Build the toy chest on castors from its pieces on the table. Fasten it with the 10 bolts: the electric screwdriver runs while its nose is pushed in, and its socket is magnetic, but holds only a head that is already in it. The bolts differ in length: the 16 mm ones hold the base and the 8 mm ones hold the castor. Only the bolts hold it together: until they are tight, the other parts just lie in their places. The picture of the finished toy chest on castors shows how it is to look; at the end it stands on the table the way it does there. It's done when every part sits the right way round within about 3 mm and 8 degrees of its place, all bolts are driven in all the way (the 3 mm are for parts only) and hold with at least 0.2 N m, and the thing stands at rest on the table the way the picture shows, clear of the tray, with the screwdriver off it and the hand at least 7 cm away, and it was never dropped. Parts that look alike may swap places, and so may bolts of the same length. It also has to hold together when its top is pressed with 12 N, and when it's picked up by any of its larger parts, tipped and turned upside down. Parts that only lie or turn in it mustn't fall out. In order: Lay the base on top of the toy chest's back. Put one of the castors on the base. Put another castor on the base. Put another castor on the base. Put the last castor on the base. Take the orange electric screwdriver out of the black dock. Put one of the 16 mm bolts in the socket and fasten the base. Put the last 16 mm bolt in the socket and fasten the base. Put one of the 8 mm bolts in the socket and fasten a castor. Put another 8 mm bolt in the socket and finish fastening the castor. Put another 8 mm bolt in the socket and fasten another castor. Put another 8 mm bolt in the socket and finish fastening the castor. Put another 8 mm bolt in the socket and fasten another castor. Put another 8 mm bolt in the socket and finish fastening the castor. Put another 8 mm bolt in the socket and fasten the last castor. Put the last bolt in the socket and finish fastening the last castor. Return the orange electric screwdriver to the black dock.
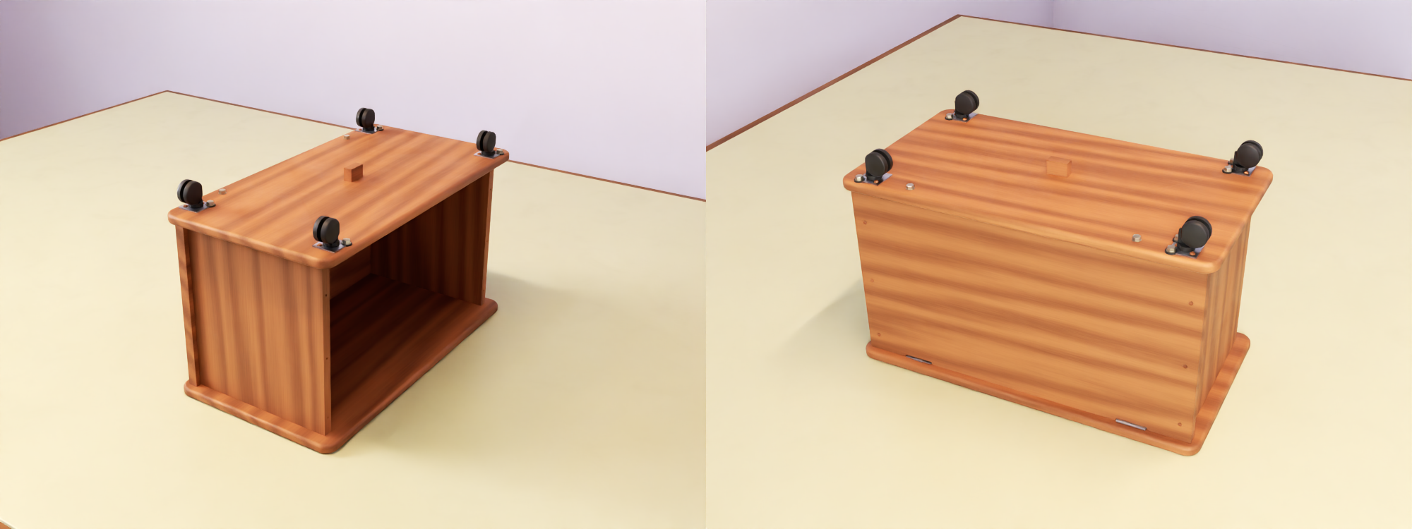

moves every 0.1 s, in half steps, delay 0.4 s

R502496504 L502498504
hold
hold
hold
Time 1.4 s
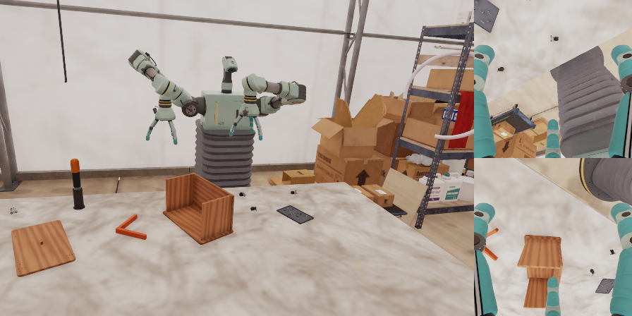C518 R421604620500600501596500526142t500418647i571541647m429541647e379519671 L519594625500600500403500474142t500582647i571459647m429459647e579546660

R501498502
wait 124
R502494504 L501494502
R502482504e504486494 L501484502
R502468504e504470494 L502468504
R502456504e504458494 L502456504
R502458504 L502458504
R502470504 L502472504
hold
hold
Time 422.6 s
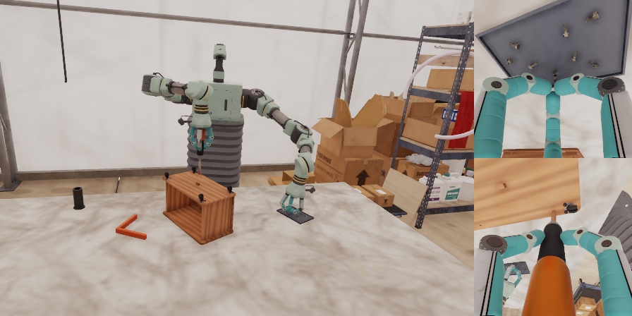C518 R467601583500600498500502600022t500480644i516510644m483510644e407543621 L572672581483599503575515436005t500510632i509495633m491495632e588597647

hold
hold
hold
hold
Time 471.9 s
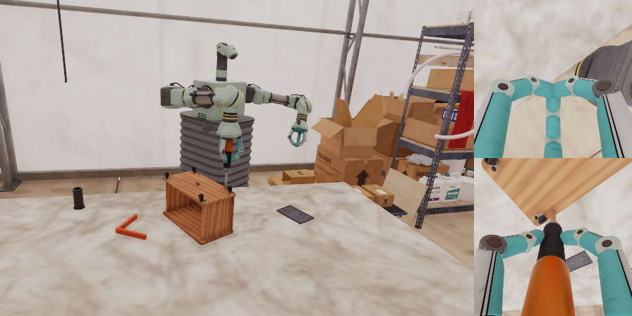C518 R498601548499600497543502590022t500480644i516510643m484509644e436550581 L590620676482586452404474490000t500505632i504497632m494497632e607573773

R488546498
R488546496
hold
hold
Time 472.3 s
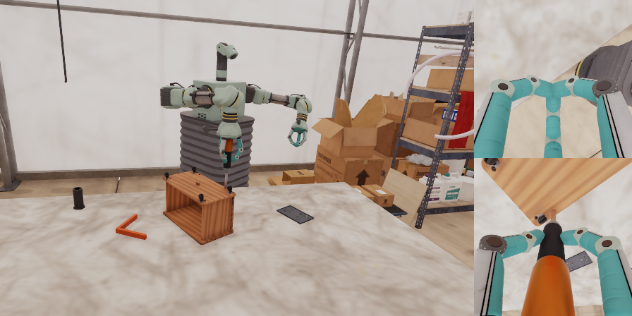C518 R498601548500600497543502590022t500480644i516510643m484509644e436550581 L590620676482586452404474490000t500505632i504497632m494497632e607573773

R490546496
hold
hold
hold
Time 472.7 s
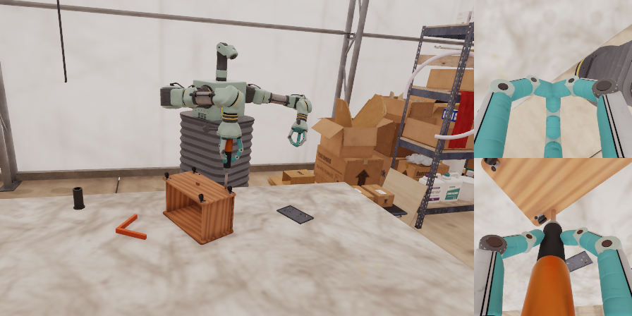C518 R498601548499600497543503590022t500480644i516510643m484509644e436550581 L590620676482586452404474490000t500505632i504497632m494497632e607573773

R488546496
hold
R488548496
hold
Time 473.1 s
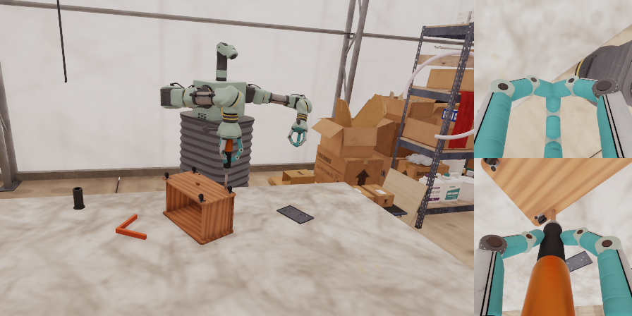C518 R498602548499600497543503590022t500480644i516510643m484509644e436550581 L590620676482586452404474490000t500505632i504497632m494497632e607573773

hold
hold
hold
hold
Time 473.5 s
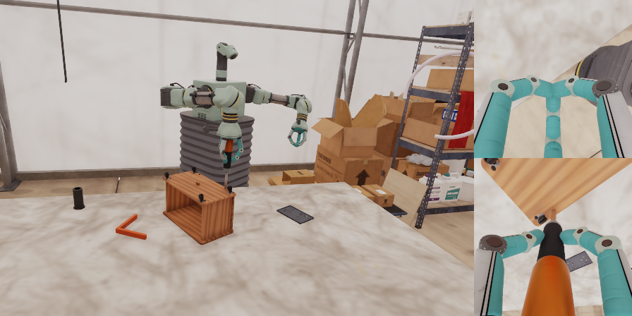C518 R498602548500600497543503590022t500480644i516509644m485510644e436550581 L590620676482586452404474490000t500505632i504497632m494497632e607573773

hold
hold
hold
hold
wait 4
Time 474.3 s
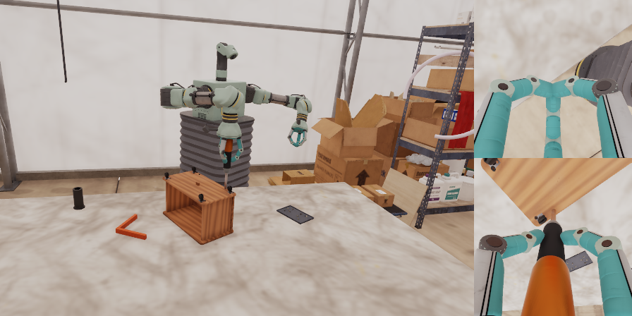C518 R498602548500600497543502590022t500480644i516510643m484509644e436550581 L590620676482586452404474490000t500505632i504497632m494497632e607573773

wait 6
R490538498
R493520499502502504500
R496504502501502502500
R500488504
R500482506498500501500m533481473
R499484507
hold
R498490505
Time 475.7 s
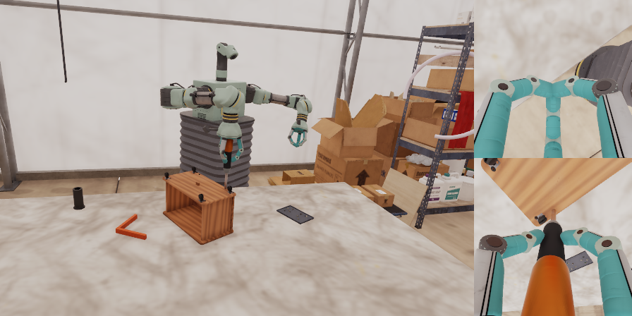C518 R498601548499600498544502590022t500480644i516510644m484509644e436550581 L590620676482586452404474490000t500505632i504497632m494497632e607573773

R498486505
R498482505
Ri468481473
R498484505
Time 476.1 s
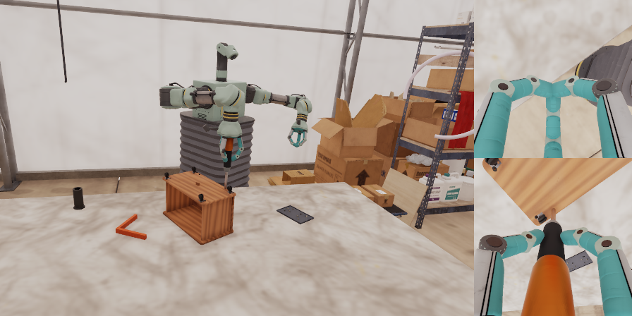C518 R498600548499600497544503590022t500479644i516509644m484509644e435549582 L590620675482586452404475490000t500505632i504497632m494497632e607573773

R498490505
hold
hold
hold
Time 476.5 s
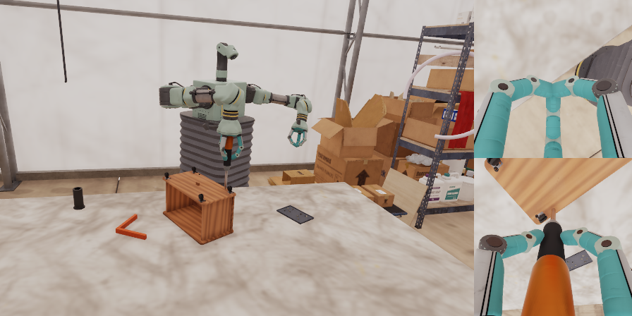C518 R498599549499600497544503590022t500479644i516509644m484509644e435548582 L590620675482586452404475490000t500505632i504497632m494497632e607573774

hold
hold
hold
hold
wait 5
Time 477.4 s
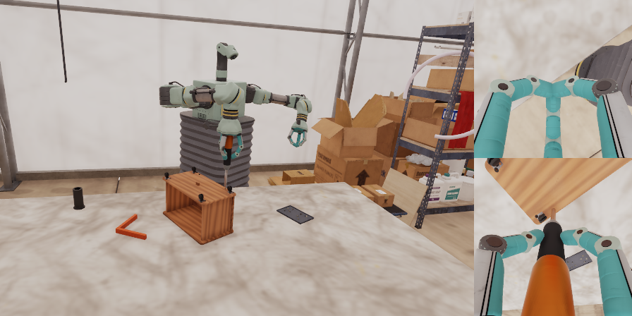C518 R498598549499600497544503590022t500479644i516509644m484509644e435548582 L590620675482586452404475490000t500505632i504497632m494497632e607573774

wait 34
Rm533482472
hold
hold
hold
hold
hold
hold
hold
hold
hold
hold
hold
hold
hold
hold
hold
hold
hold
hold
hold
hold
hold
hold
hold
hold
hold
Ri467481472
hold
hold
hold
hold
hold
hold
hold
hold
hold
hold
hold
hold
hold
hold
hold
hold
hold
hold
hold
hold
hold
hold
hold
hold
hold
hold
hold
Rt500527484
hold
hold
hold
hold
hold
hold
hold
hold
hold
hold
hold
hold
hold
hold
hold
hold
R499490503
R499482503
R499464503
R499442503
R499424503
R500412504m533481472
R500416504
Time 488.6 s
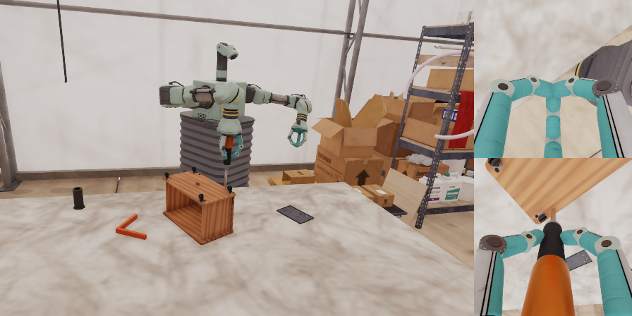C518 R498598549499600497544503590022t500479644i516509644m484509644e435548582 L590620675482586452404475490000t500505632i504497632m494497632e607573774

R500426504i468480472
R500446504
hold
hold
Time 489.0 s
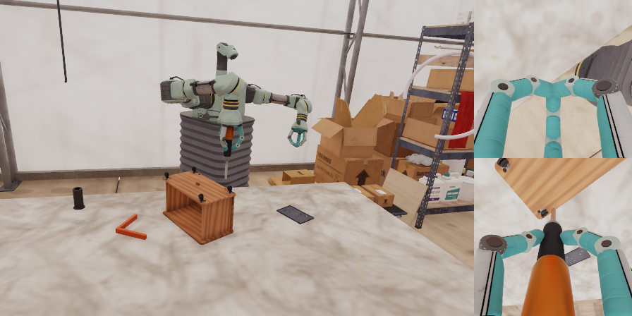C518 R498588548499600497544503590022t500479645i516509644m484509644e436543583 L590620675482586452404475490000t500505632i504497632m494497632e607573774

hold
hold
hold
hold
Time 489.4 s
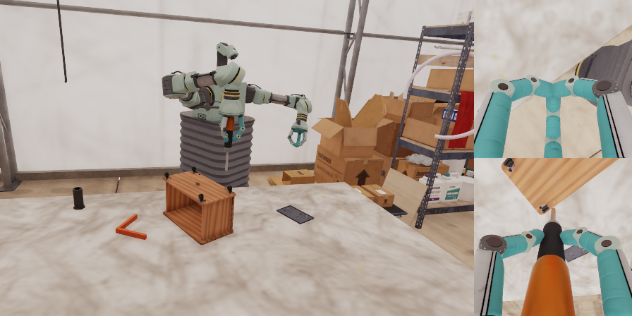C518 R498580549499600497544503590022t500479645i516509644m484509644e438538584 L590620675482586452404475490000t500505632i504497632m494497632e607573774

hold
B500500498
B500500490
Ri467481472 B500500478
B500500464
B500499452
B500499441
B500499432
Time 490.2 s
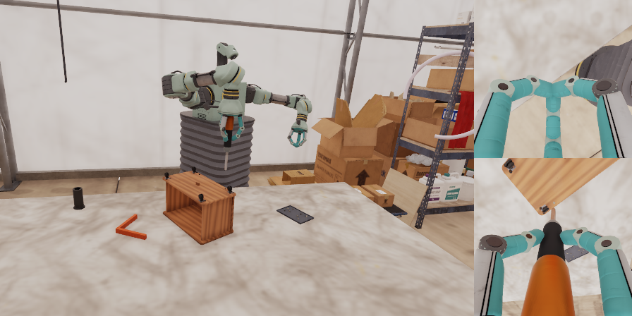C518 R497580549499600497544503590022t500479645i516509644m484509644e437538584 L589620674482586452404474491000t500505632i504497632m494497632e608573772

B500500425
R499494503499500498500 B500500419
R500494504 B500500417
B500499416
